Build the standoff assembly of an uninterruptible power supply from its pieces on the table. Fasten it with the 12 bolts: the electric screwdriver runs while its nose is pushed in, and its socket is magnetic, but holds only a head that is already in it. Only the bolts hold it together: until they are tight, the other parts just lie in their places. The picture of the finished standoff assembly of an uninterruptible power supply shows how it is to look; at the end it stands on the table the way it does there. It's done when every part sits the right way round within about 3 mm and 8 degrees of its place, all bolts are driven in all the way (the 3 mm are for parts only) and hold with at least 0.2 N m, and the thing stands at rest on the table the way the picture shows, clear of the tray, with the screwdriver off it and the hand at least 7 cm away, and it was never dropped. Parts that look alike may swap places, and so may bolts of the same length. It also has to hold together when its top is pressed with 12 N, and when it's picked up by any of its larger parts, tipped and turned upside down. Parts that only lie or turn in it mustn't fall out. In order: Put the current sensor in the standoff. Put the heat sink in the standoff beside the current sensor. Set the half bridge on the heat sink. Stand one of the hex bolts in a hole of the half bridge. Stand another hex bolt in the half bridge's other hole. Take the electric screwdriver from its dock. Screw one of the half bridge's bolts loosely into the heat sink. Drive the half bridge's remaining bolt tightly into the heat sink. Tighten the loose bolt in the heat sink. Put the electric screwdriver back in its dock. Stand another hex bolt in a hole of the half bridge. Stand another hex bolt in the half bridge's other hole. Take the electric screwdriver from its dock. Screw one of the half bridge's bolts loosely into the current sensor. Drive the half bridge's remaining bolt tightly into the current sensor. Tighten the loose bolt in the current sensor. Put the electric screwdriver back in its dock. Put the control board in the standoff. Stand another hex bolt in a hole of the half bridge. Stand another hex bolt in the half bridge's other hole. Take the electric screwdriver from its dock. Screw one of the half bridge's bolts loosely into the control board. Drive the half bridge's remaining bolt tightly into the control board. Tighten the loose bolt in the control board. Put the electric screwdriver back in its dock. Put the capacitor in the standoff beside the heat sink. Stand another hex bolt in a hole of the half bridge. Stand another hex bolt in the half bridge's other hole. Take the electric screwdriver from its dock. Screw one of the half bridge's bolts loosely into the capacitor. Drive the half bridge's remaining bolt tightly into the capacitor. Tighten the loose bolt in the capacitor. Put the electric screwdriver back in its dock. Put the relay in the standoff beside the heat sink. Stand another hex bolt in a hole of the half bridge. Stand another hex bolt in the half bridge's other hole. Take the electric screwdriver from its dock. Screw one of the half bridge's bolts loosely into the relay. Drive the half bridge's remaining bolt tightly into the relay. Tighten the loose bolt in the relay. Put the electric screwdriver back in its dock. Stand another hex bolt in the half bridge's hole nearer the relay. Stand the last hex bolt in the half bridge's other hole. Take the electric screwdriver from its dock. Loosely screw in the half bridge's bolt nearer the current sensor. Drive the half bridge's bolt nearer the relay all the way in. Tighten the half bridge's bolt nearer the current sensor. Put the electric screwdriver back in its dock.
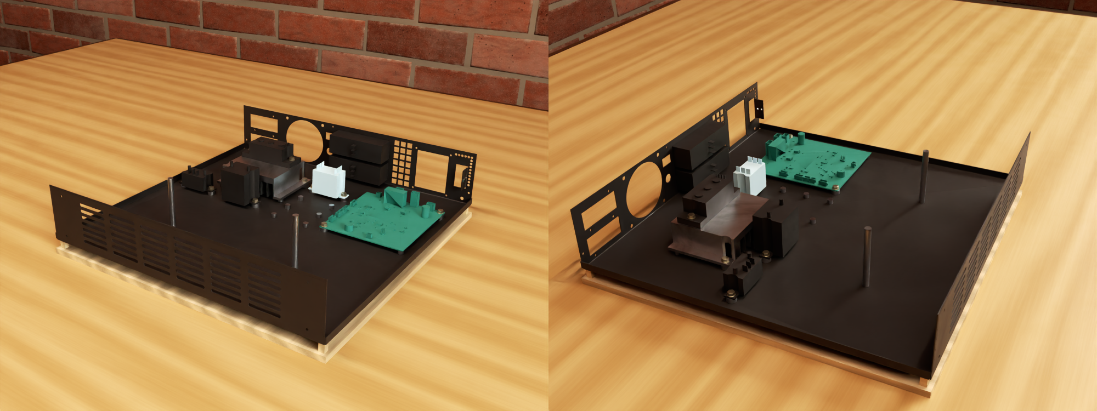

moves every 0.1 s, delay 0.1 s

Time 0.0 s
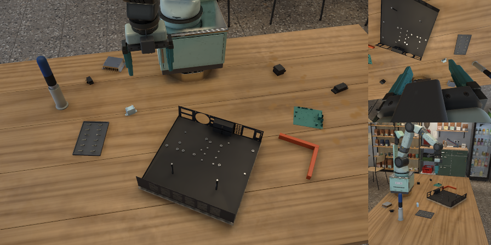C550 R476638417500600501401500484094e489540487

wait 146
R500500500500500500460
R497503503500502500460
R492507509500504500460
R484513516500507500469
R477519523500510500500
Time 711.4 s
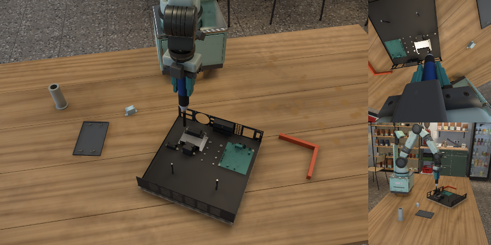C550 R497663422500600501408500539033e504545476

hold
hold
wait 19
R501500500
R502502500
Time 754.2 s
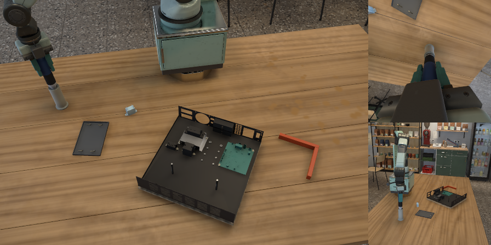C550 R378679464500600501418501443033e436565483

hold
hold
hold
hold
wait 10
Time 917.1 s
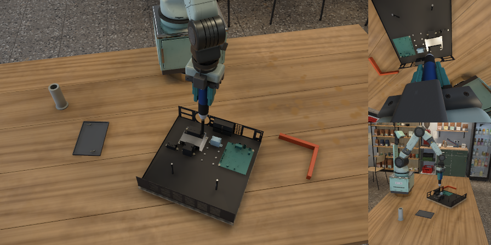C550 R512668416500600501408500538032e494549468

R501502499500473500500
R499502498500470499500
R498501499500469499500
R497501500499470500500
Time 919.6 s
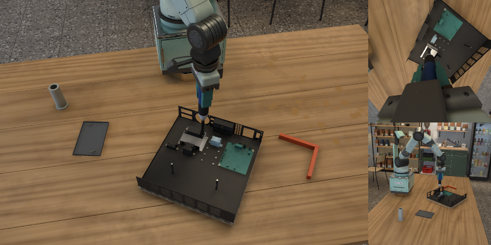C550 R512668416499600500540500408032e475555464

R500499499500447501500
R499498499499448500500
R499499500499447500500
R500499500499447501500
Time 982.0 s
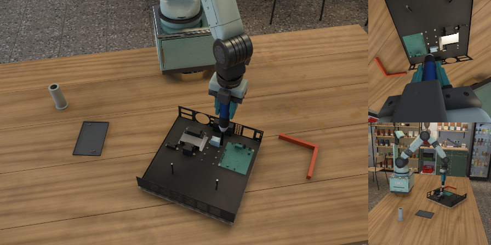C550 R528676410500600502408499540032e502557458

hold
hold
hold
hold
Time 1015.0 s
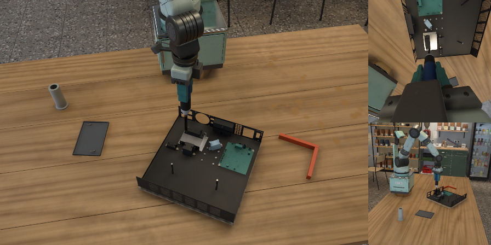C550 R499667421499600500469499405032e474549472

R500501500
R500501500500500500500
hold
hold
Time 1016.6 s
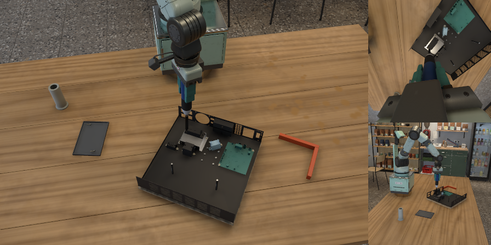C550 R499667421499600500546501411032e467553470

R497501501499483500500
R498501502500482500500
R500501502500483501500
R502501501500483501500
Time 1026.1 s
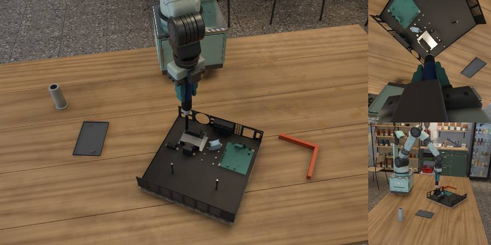C550 R499668421499600502423501436032e481548471

R497501501498469500500
R497501502498470501500
R499501501499470502500
R501501500500469501500
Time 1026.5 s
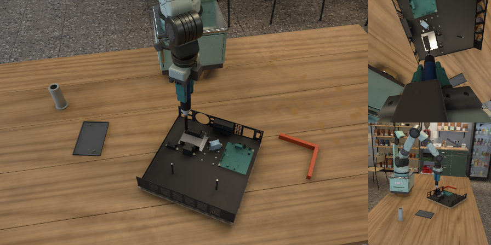C550 R499667421499600500459500409032e475549471

R501501500500477500500
R501501500500490500500
R501501500500497500500
hold
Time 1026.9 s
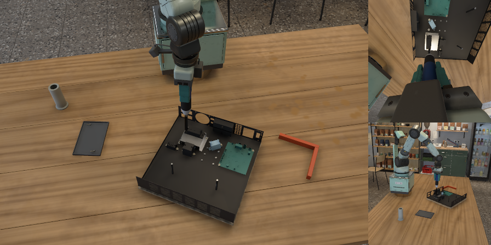C550 R499667421498600500485500401032e473550471

hold
R500502501500500500500
R499502501500495500500
R498501502500487500500
R498501502500483500500
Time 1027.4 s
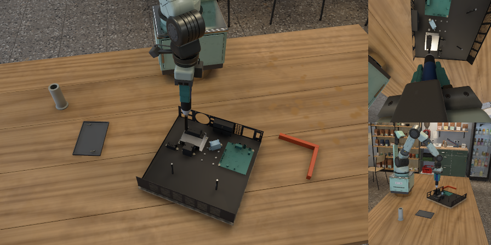C550 R499668421499600500488500401032e473550471

R501501503501483500500
R503501502501482501500
R504501501500482501500
R503502499500482500500
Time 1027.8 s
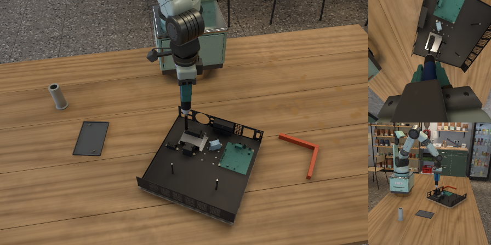C550 R499667422498600500514500401032e470551471

R502502498501482499500
R500501497500482499500
R498501497500482499500
R497501498499482499500
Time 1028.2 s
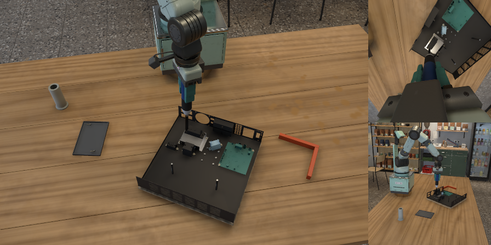C550 R500667421498600500541501409032e468552470

R497501500499483500500e488505500
R498501502499483500500
R498501503500482500500
R500501503500482501500
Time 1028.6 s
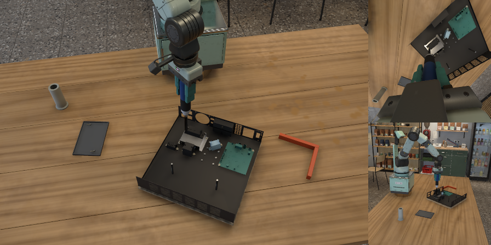C550 R499667420499600499561500421032e463554470

R502501501500482501500
R502501500501488500500
R501501500501495500500
hold
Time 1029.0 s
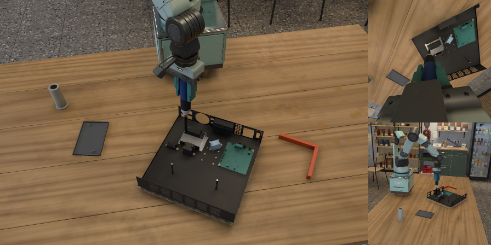C550 R499667421499600499580500440032e461555470

hold
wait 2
R500500501
R500497501
R500495500
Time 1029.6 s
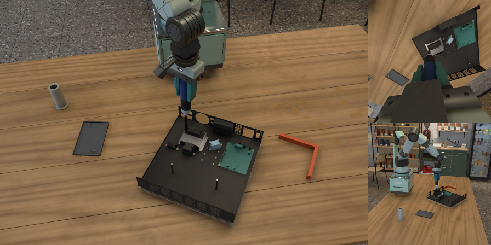C550 R499667421499600499580501440032e461555470

R500493500
R499493500
R498494501500501500500
R498495501500512499500
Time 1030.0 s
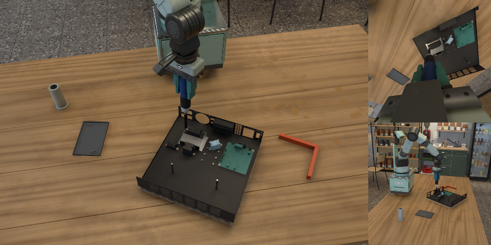C550 R499665421499600499580501440032e461554471

R499497500500526500500
R499499500500533500500
R499499500500534500500
R499498500500533500500
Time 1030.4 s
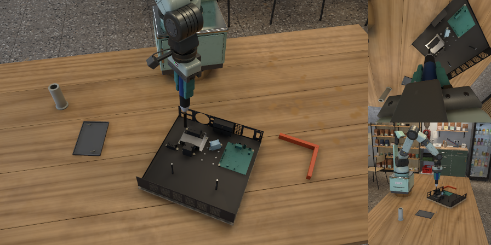C550 R498664422499600500551500414032e464552473

R500498500500533501500
R500499500500535500500
R500499500500535500500
R499498500500534500500
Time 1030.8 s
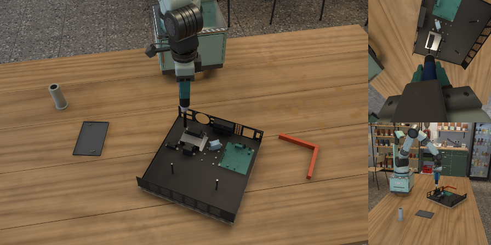C550 R498664422499600500501500400032e470549474

R499498500500534500500
R499499500500534500500
R500499500500535500500
R500499500500535500500
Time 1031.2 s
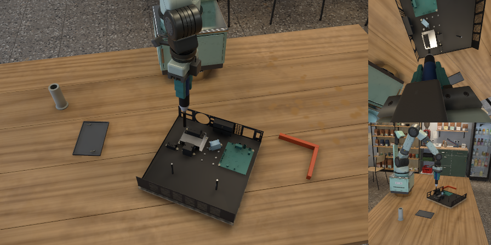C550 R498664422499600501457500410032e476547474

R499499500500534500500e507498501
R499498500500534500500
R500498500500534500500
R500499500500534500500
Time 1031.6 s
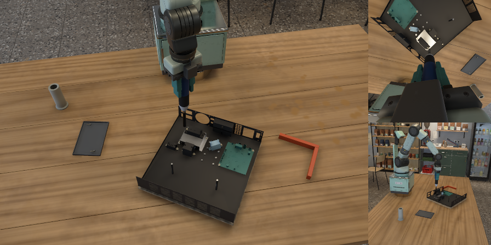C550 R497664422499600501413500450032e479546475

R499499500500534500500
R499498500500534500500
R500498500500534500500
R500499500500534500500
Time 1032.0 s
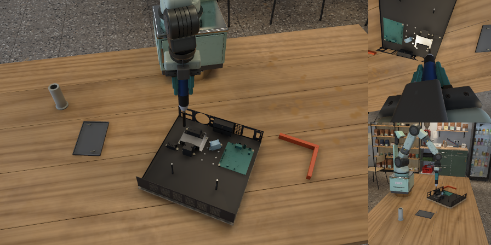C550 R497663422500600501400500501032e484545475

R500499500500533500500
R500499500500522500500
R500499500500509500500
hold
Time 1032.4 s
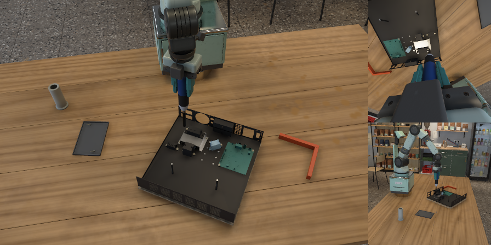C550 R497664422500600501408500540032e487545476

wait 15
R500500500
R501501500
R502502501
R502503500
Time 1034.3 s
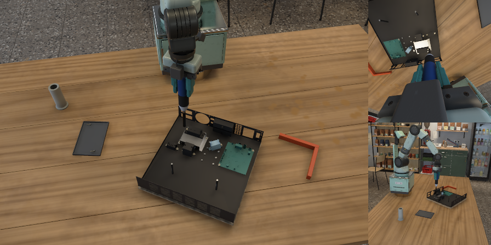C550 R497664422500600501408500540032e487545475

R502503500
R502503500
R502503500
R502502500
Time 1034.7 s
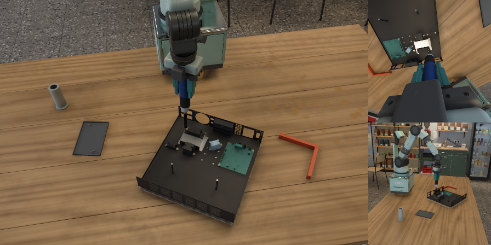C550 R498666422500600501408500540032e487546474

R501501500
R501501500
hold
R501500499
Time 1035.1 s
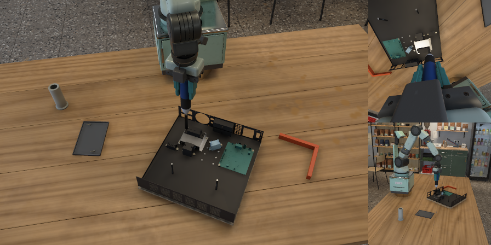C550 R499667422500600501408500540032e488546473

hold
R500500500
R500501500
hold
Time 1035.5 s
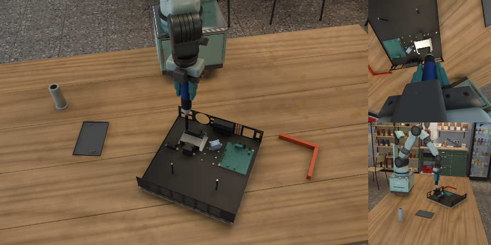C550 R499667422500600501408500540032e488546473

R500499500
hold
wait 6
R500500500
R500501500500498500500
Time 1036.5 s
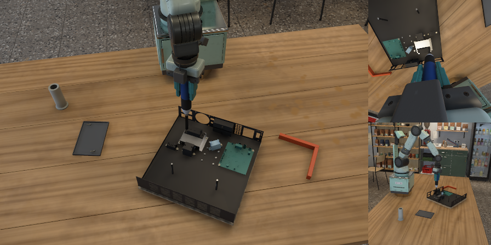C550 R499667422500600501408500540032e488546473

R499502501500488500500
R498502501500476500500
R499501502500470500500
R501501502501470501500
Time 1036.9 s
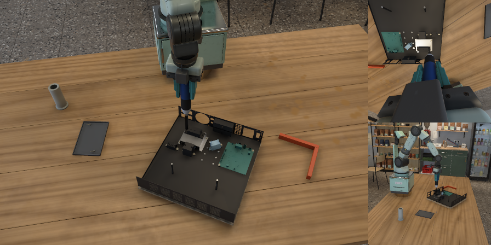C550 R499667422500600501401500516032e486547473

R502502501501470501500
R502502500501470500500
R502501499500470500500
R501501498500470500500
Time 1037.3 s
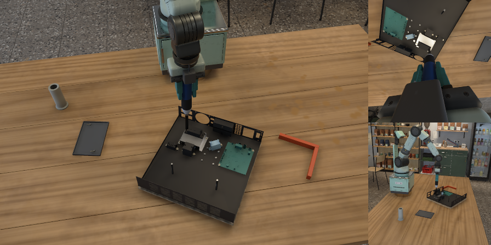C550 R499668422499600501404500471032e484547472

R499501498500469500500
R498501498500469500500
R497501499499469500500
R497501500499470500500e486503499
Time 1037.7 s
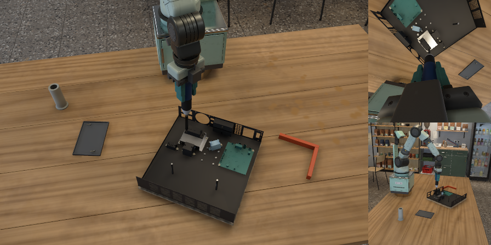C550 R499667421499600502423500436032e480548471

R498501502500470500500
R499501503500470500500
R501502502500470500500
R502502500501472501500
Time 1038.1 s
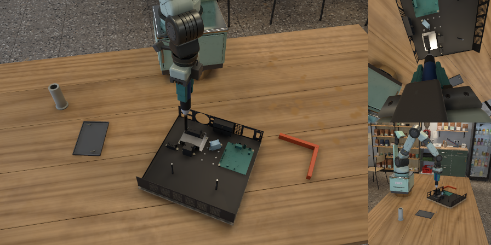C550 R499667421499600500465500406032e475549472

R501501500501483501500
R500501501500494500500
hold
hold
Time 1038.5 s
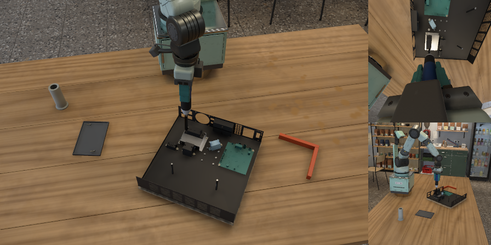C550 R499667421498600500485500401032e473550471

hold
R500501500501497500500
R499501501501491500500
R498501502500485500500
R499501503500483500500
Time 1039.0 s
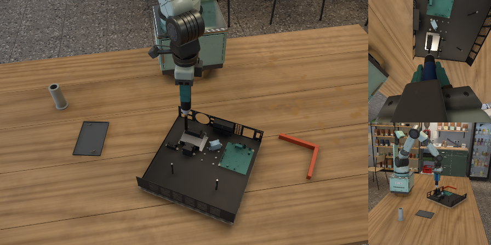C550 R499667421499600500494500400032e472550471

R501502503501482500500
R504502501501482500500
R503501499500482500500
R502501498500482500500
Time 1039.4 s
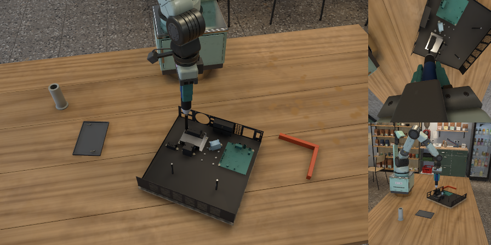C550 R499667422498600500521500402032e470551471

R501501497500482500500
R500501496500482500500
R498501497499483499500
R496501499499483499500
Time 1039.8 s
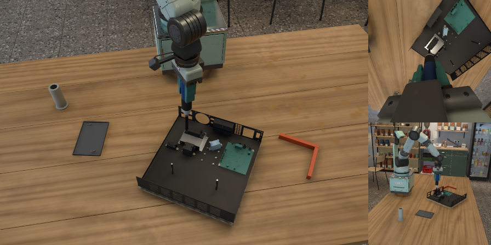C550 R499667421498600501547501412032e467553470

R497502501499482500500
R498502502500482500500
R499501503500482501500
R501501502500483501500
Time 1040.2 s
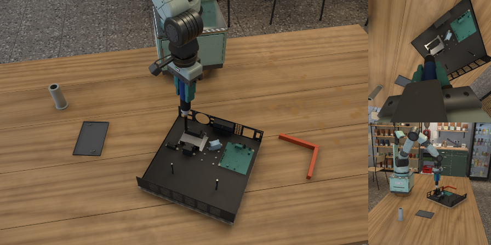C550 R498668421500600499569500427032e463554470

R502501500500485500500e492506496
R502501500501491500500
hold
hold
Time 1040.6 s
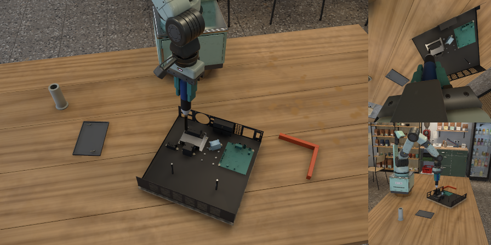C550 R499667421499600499581501441032e461555470

hold
hold
hold
hold
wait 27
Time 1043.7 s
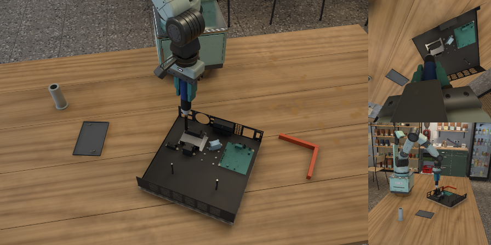C550 R499667421499600499581501441032e461556470

hold
hold
hold
hold
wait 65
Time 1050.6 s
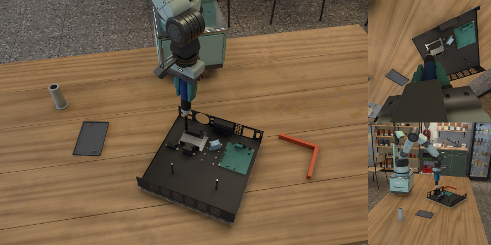C550 R499667421499600499581501441032e461556470

hold
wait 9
R500499500
R500496501
R500495500
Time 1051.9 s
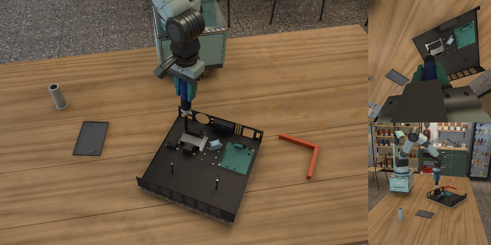C550 R499667421499600499581501441032e461555470

R500493500
R498493501
R497494501500504500500
R498496500500516500500
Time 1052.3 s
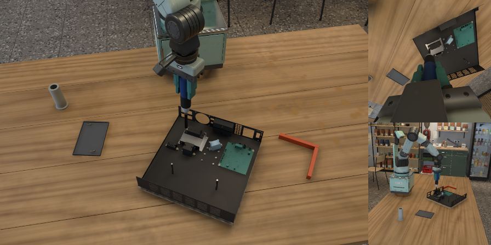C550 R499665422499600500580501441032e460554472

R499498500500528500500
R500498500500533500500
R500498500500535500500
R499498500500534500500
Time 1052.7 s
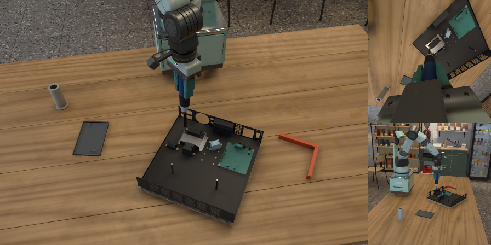C550 R498664422499600500554501416032e465552473

R499499500500534500500
R500499500500534501500
R499499500500534501500
R499499500500534500500
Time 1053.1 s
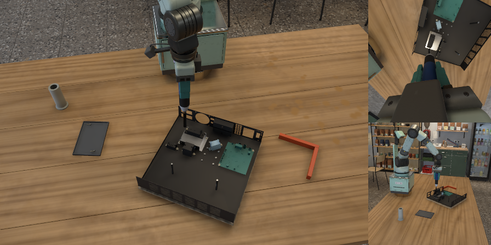C550 R498664422499600500503500400032e471549474

R500499500500534500500
R500498500500535500500e508497501
R499498500500534500500
R499499500500533500500
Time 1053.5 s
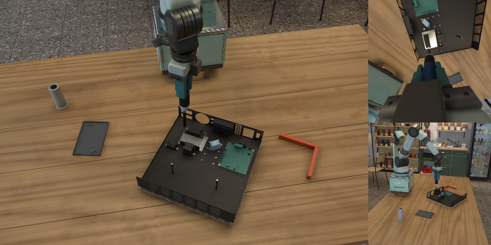C550 R498664422499600501452500412032e476547474

R500499500500535500500
R500498500500535500500
R500498500500535500500
R500499500500533500500
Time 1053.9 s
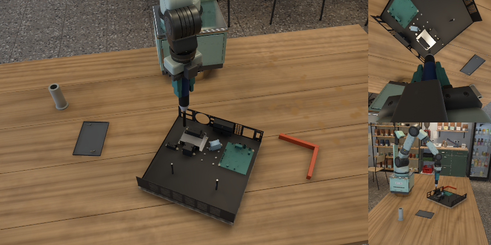C550 R497664422499600501414500449032e480546475

R499499500500534500500
R499499500500534500500
R499498500500534500500
R500498500500534500500
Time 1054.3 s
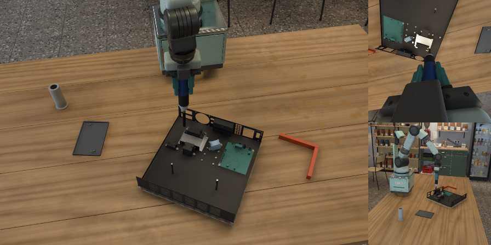C550 R497664422500600502400500498032e484545475

R500499500500531500500
R500499500500519500500
hold
R500499500
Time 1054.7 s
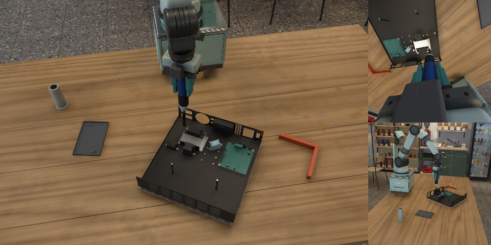C550 R497663422500600502408500539032e487545476

hold
hold
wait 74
R501501500
R502502500
